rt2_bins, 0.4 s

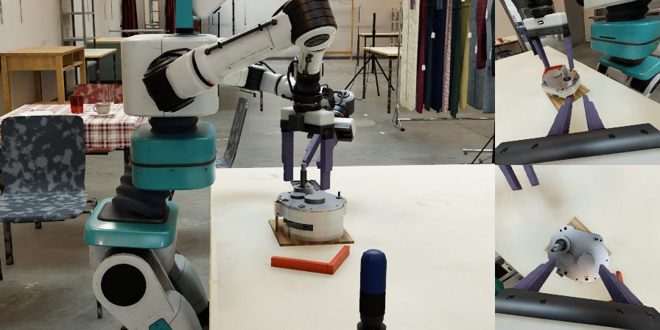R 348 -64 129, 0 1 -100, 63 -78 0, 107. L 391 143 128, -43 -75 -50, -87 50 0, 27. Base. Camera 140 -1693 519, 4 98 -21, 100 -4 -1

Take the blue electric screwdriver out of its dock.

0 127 127 135 128 129 128 42 128 128 128 128 128 128 200 128 128 128
